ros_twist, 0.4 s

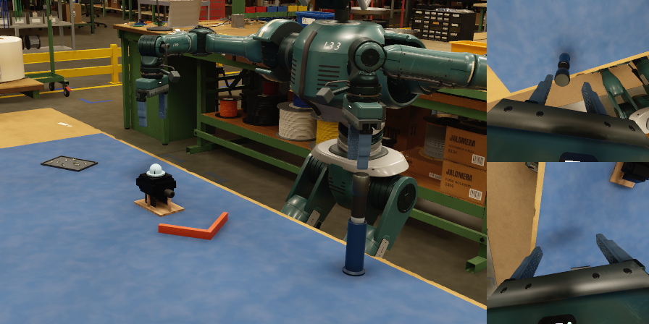R 378 -389 941, 0 0 -100, 87 50 0, 104. L 353 374 1007, 0 -1 -100, -52 -86 1, 57. Base. Camera 1304 1198 1377, -60 -75 -30, -79 62 2

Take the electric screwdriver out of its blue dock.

right_twist: {linear: {x: 0.000, y: 0.000, z: 0.000}, angular: {x: 0.00, y: 0.00, z: 0.00}}
right_gripper: {position: 0.104}
left_twist: {linear: {x: -0.002, y: 0.014, z: -0.017}, angular: {x: 0.00, y: 0.00, z: 0.02}}
left_gripper: {position: 0.057}
cmd_vel: {linear: {x: 0.000, y: 0.000}, angular: {z: 0.000}}
